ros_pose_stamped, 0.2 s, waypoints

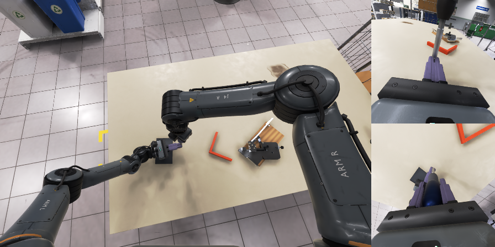R 410 25 215, 0 -1 -100, -63 -78 1, 35. L 407 33 52, 26 -96 -11, -96 -26 0, 2. Base. Head 0 69. Camera 216 0 882, 36 0 -93, 0 -100 0
right_pose: {position: {x: 0.4096, y: 0.0253, z: 0.2153}, orientation: {x: 0.943, y: -0.332, z: 0.003, w: 0.007}}
right_gripper: {position: 0.0352}
left_pose: {position: {x: 0.4065, y: 0.0329, z: 0.0520}, orientation: {x: 0.591, y: -0.453, z: 0.531, w: 0.405}}
left_gripper: {position: 0.0016}
base: {forward: 0.0000, left: 0.0000, turn_left: 0.000}
head: {pan: 0.001, tilt: 1.202}

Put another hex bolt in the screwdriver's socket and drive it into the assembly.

right_pose: {position: {x: 0.4091, y: 0.0233, z: 0.2165}, orientation: {x: 0.987, y: -0.164, z: 0.005, w: 0.003}}
right_gripper: {position: 0.0000}
left_pose: {position: {x: 0.4073, y: 0.0322, z: 0.0551}, orientation: {x: 0.588, y: -0.453, z: 0.532, w: 0.407}}
left_gripper: {position: 0.0042}
head: {pan: 0.002, tilt: 1.201}
